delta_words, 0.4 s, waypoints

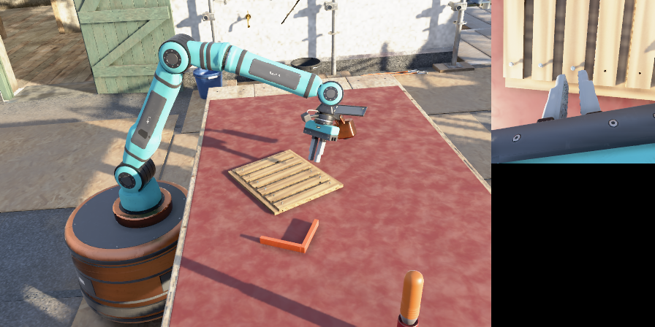R 174 768 1360, -29 91 -31, -71 1 70, 15. Base. Camera 832, -4 49 87, 100 8 0

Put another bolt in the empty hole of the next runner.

R right 72 up 6 away 129 tipaway 4 ccw 4 tipright 4 B500500500
